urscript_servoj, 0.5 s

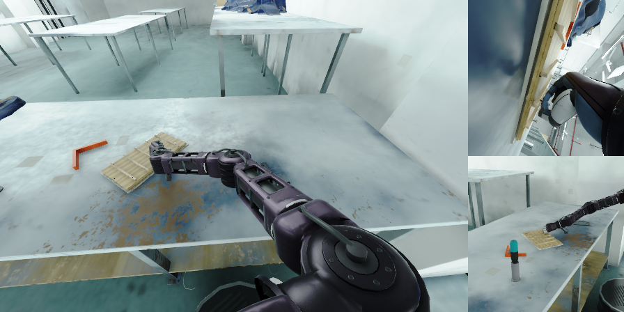R joints 68 14 -84 58 0 -49 13, 729 -95 34, 61 -64 -46, 72 69 0, 0, tips 15 34 90, 16 44 92, 5 36 60, -8 34 54, -18 33 49. Torso joints 551. Base. Head -34 44. Camera 119 -47 516, 59 -40 -70, -56 -83 0
servoj([1.1796, 0.2514, -1.4682, 1.0178, 0.0018, -0.8628, 0.2335])
rq_move(255)
set_thumb([0.015, 0.034, 0.090])
set_index([0.016, 0.044, 0.092])
set_middle([0.005, 0.036, 0.060])
set_ring([-0.008, 0.034, 0.054])
set_little([-0.018, 0.033, 0.049])
set_torso([0.551])
set_base([0.000, 0.000, 0.0000])
set_head([-0.5939, 0.7762])

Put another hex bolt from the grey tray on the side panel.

set_index([0.016, 0.043, 0.091])
set_base([0.000, 0.000, -0.0001])
